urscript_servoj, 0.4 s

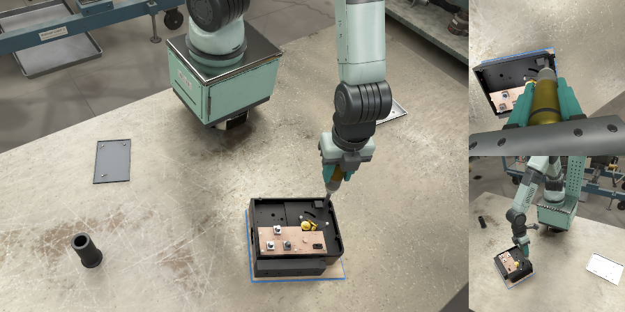R joints -14 34 -21 110 30 39 5, 466 -20 212, 6 11 -99, 52 85 12, 33. Camera 662 -489 829, -46 40 -80, 57 82 8
servoj([-0.2530, 0.5964, -0.3683, 1.9212, 0.5200, 0.6745, 0.0850])
rq_move(166)

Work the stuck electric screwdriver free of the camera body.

servoj([-0.1802, 0.6028, -0.3088, 1.9391, 0.5893, 0.6471, -0.0016])
rq_move(193)
